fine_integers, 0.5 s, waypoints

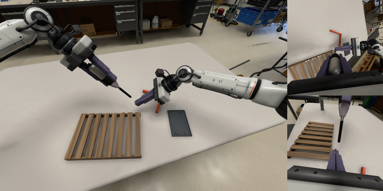R 509 37 87, -1 73 -68, 100 1 -1, 2. L 513 150 227, 0 -59 -81, 0 -81 59, 36. Base. Head 1 48. Camera 149 2 542, 67 2 -74, 2 -100 0
50897,3740,8716,-17272,-17366,-7480,177,51333,14962,22704,25163,-20,-14,3582,0,0,0,232,8384

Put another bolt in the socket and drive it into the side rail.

52286,4383,9756,-17291,-17299,-7669,49,51268,15009,22783,25151,-27,-10,2600,-3,-8,-2,234,8384
